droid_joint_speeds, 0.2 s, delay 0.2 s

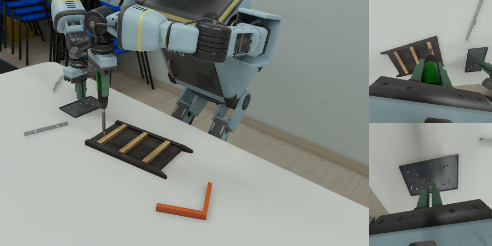R joints 153 41 -143 124 -85 52 158, 420 -238 803, 0 0 -100, 100 4 0, 8. L joints 133 13 -92 83 101 -91 50, 531 16 953, 0 0 -100, -34 -94 0, 31. Torso joints 349. Base. Camera 1222 830 1461, -70 -51 -50, -62 78 8

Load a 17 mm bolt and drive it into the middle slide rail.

[0.00, 0.00, 0.00, 0.00, 0.00, 0.00, 0.00, 0.92, -0.03, 0.01, -0.01, 0.05, -0.03, 0.03, 0.03, 1.00, 0.000, 0.000, 0.000, 0.00]
